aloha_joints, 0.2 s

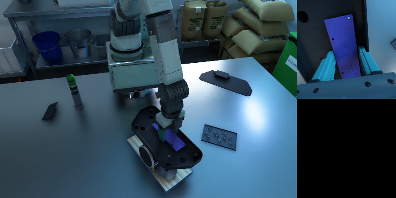R joints -6 43 7 110 -7 27 -7, 442 66 885, -2 2 -100, -40 92 3, 52. Camera 883 -114 1517, -70 16 -69, 20 98 2
[-0.107, 0.756, 0.118, 1.927, -0.114, 0.478, -0.116, 0.55]

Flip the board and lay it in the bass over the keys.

[-0.108, 0.755, 0.117, 1.927, -0.115, 0.476, -0.115, 0.55]
